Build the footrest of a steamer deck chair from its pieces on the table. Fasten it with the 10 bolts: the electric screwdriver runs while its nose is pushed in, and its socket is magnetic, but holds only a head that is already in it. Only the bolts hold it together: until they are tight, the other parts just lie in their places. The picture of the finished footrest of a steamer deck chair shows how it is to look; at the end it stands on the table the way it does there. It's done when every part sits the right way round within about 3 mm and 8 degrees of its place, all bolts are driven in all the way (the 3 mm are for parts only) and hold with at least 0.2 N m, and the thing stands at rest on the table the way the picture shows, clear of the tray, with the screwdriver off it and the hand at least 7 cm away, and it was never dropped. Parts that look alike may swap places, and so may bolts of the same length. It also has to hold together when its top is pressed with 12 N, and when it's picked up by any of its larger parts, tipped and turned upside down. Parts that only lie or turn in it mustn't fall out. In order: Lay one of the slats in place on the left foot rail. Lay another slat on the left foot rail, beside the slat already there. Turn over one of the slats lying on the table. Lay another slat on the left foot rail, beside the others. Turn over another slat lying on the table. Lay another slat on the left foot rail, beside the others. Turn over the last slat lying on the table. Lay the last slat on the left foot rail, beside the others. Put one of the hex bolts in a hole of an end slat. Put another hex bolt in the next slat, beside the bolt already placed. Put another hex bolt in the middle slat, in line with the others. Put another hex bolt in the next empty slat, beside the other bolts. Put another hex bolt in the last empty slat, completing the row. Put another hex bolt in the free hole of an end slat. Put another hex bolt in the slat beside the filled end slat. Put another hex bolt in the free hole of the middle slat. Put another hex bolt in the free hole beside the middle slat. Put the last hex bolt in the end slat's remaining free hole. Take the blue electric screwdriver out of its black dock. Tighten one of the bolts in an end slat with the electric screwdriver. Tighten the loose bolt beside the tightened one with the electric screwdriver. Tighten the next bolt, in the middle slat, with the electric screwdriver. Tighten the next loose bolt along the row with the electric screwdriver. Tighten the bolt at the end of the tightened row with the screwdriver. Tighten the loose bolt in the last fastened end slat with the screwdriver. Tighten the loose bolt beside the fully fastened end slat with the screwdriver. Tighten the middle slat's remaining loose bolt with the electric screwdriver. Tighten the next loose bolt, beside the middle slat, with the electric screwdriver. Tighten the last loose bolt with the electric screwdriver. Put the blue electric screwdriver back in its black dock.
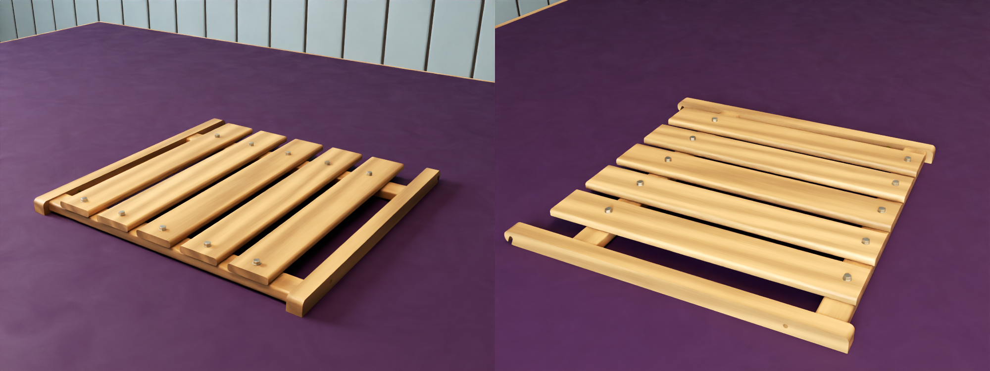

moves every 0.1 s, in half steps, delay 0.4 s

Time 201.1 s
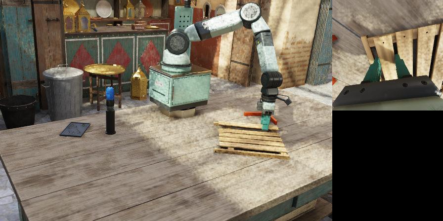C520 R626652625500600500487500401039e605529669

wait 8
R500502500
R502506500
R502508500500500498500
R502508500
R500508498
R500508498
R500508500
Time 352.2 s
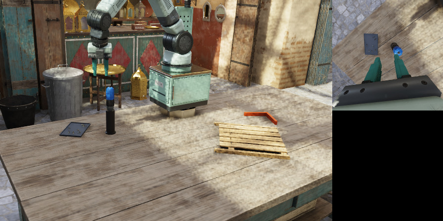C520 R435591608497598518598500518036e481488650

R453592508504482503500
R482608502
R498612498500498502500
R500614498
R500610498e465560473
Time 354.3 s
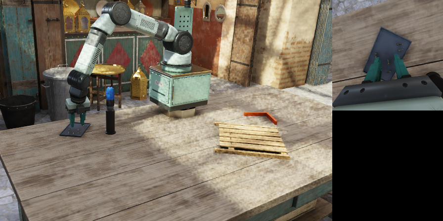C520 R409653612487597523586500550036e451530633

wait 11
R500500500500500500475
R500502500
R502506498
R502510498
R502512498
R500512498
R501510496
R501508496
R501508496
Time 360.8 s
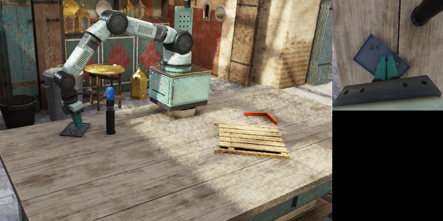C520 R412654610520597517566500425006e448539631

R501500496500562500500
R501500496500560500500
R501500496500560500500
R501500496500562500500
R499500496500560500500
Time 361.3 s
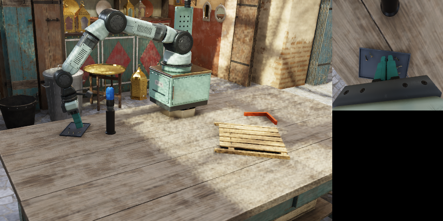C520 R413654609526597504515500401006e447538634

R499498494500562500500
R499500496500560500500
R499500496500556500500
R499502496500546500500
R498506498500536502500
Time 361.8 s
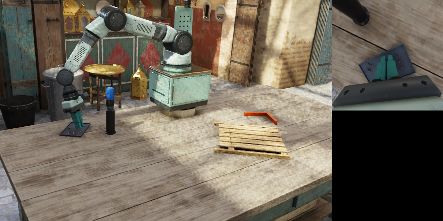C520 R413654608524597490460500408006e447535636

R500510500500526500500
R500512500500516500500
R500514500500508500500
R500512498
R500508500500500500514
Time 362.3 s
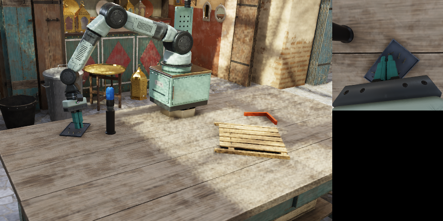C520 R412655607517597481425500433006e447532637

R500502500500500500507
hold
hold
hold
hold
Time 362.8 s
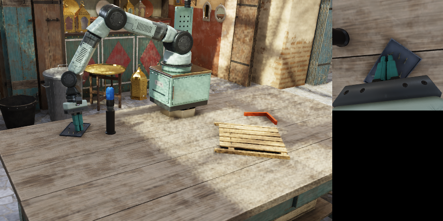C520 R412657607516597480422500438006e447534636

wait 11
R500492500
R500476502498500500500
R495470503491500493500
R491476507480500483523
R491486509471500476500
R493494507464500471500
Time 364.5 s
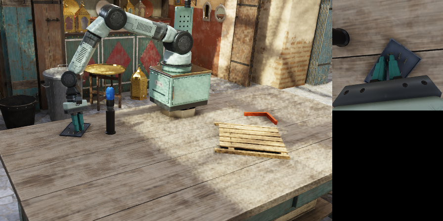C520 R412657607516597480422500438013e447533637

R497496504458500466500e447562590
R498496502456500466500
R498494502460500468500
R498494500464500471500
R498496502471502476500
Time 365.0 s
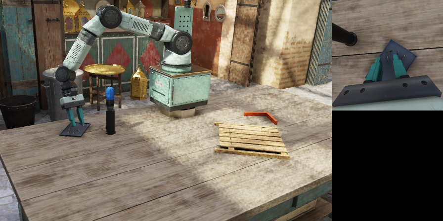C520 R411651608530587462422500438036e440536650

R500498502478502483500
R500500500485500490500
R500502502489500492500
R500504500495500495500
R500504500
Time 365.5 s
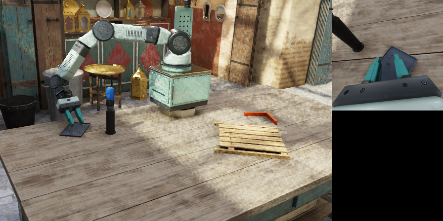C520 R410650609550559437422500438036e431554666

R500504500
hold
hold
hold
hold
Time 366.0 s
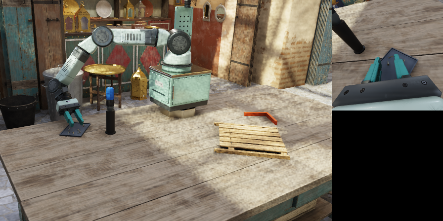C520 R410651609554551433422500438036e430561669

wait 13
R500500500498500500475
R502504498498494500500
R505506497500490500500
R505508497500490500500
R503508496500492500500
R503510496
R503510494
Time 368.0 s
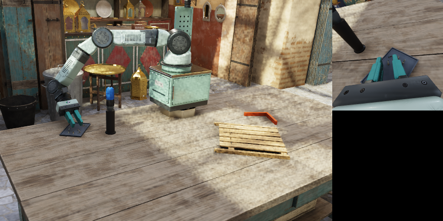C520 R410651609556550434423500436021e430562669

R505510497
R505508497
R504508499
R502508498
R502506498
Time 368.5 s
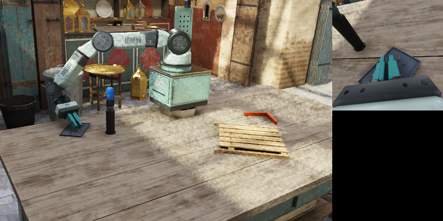C520 R411654608558550436426500432011e431566666

R500504500
R500500500
hold
hold
hold
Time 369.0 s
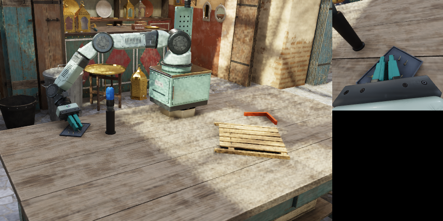C520 R412655607559550436426500432011e431567666

hold
hold
hold
R500500500500500500489
hold
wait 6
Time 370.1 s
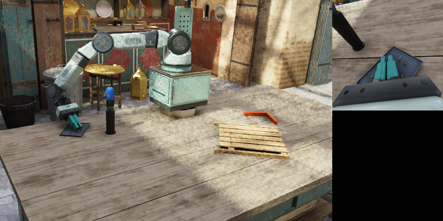C520 R412655607558550436426500432006e431567666

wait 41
R500498500
R502484498500498500500
R509470495502496500500
R527466481504486503500
R547468468505474505500
R569478453507462509500
R580490444509456511500
R587498439508452513500
R587498437508452515500
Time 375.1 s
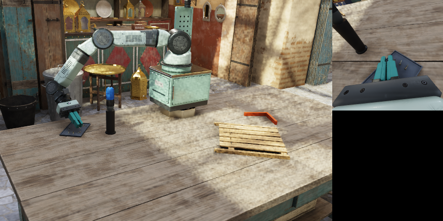C520 R414650606561551439429500429006e431562664

R589498438506452515500
R585498441504452515500
R587498439504452515500
R585500437502452516500
R583498439500452516500
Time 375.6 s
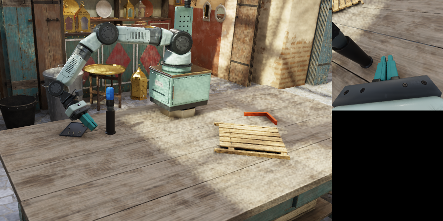C520 R435647591572562470462500408006e438553643

R583496437498450516500
R581496436498452516500
R581498436498452516500
R579500438496454516500
R582498434492452515500
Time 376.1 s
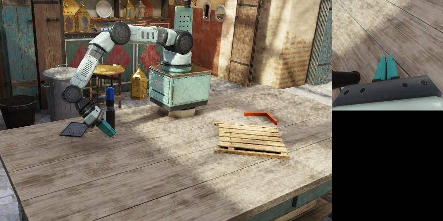C520 R457647575569572503504500400006e453549621

R575498436492454513500
R579498436492452513500
R585500443490454513500
R589498454486456512500
R599498473484460514500e571464481
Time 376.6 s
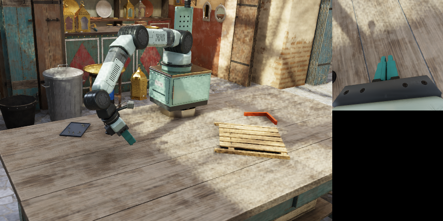C520 R478646559551582527546500411006e474551604

R602498494484466514500
R601498518482474512500
R591498541483482510500
R585498560485490510500
R579498569485496508500
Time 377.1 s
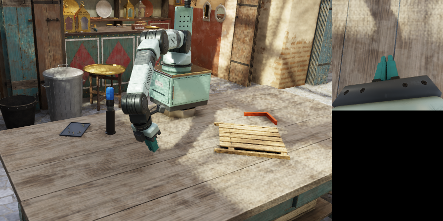C520 R501646546528590535578500437006e495551594

R573498575487500508500
R576496579487500508500
R574498579487500508500
R574498577487500508500
R573500575487500508500
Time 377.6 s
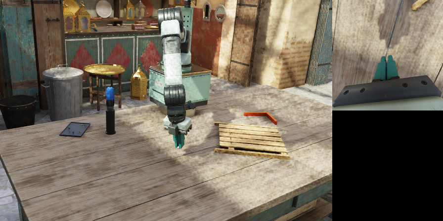C520 R525646556514596524586500450006e510529597

R576500577487500508500
R576498579487500506500
R574496577487500506500
R572498576487500508500
R576498579487500508500
